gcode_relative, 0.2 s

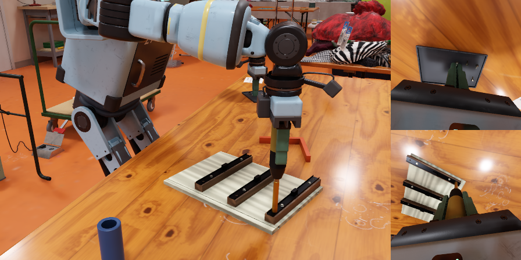R 605 -447 159, 1 0 -100, 37 -93 0, 32. L 319 419 15, 0 -1 -100, -53 85 0, 2. Base. Camera 731 -1110 471, -38 85 -37, 91 41 -2

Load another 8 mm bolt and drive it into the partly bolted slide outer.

T1 G91 G1 X0.0 Y0.0 Z0.0 A0.0 B0.0 C0.0 S0.0
T2 G91 G1 X0.0 Y0.0 Z0.0 A0.0 B0.0 C0.0 S0.5
